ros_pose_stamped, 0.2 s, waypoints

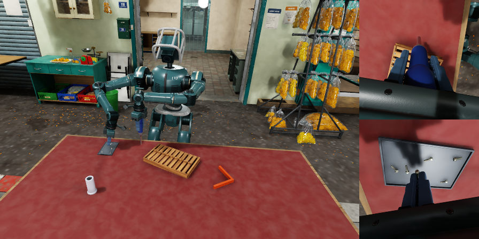R 474 -306 797, 12 -19 -97, 86 51 1, 2. L 472 -71 958, 0 -1 -100, -99 17 0, 36. Base. Camera 1544 399 1625, -87 -18 -47, -22 98 3
right_pose: {position: {x: 0.4736, y: -0.3056, z: 0.7970}, orientation: {x: 0.495, y: 0.861, z: -0.053, w: 0.103}}
right_gripper: {position: 0.0017}
left_pose: {position: {x: 0.4716, y: -0.0708, z: 0.9575}, orientation: {x: 0.645, y: -0.764, z: 0.003, w: 0.004}}
left_gripper: {position: 0.0355}
base: {forward: 0.0000, left: 0.0000, turn_left: 0.000}

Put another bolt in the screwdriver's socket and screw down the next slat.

right_pose: {position: {x: 0.4722, y: -0.2891, z: 0.8232}, orientation: {x: 0.523, y: 0.848, z: -0.001, w: 0.084}}
right_gripper: {position: 0.0000}
left_pose: {position: {x: 0.4714, y: -0.0708, z: 0.9586}, orientation: {x: 0.645, y: -0.764, z: 0.004, w: 0.004}}
left_gripper: {position: 0.0000}
